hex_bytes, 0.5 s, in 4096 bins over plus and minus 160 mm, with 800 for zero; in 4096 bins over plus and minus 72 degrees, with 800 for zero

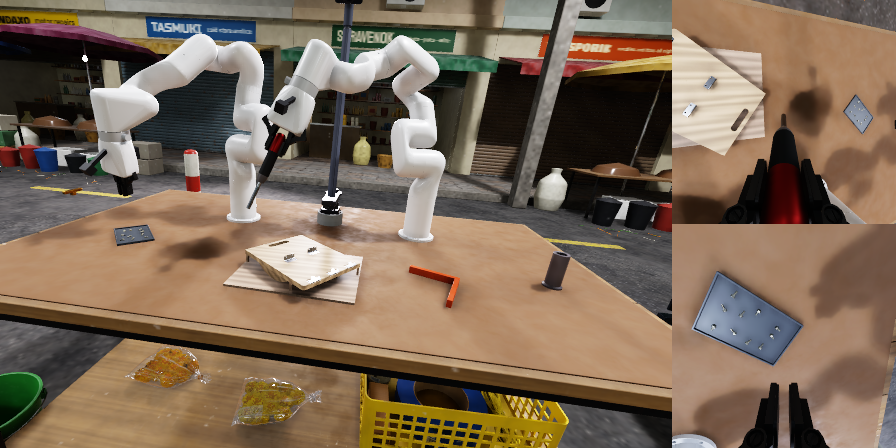R -639 244 953, -7 98 17, -94 -13 33, 9. L -154 77 864, -39 91 -17, -92 -36 18, 30. Camera 391, 2 32 95, 100 -7 0

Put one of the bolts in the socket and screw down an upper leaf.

7CB8038AA83F7CF5CAE54800800800800800800D3B
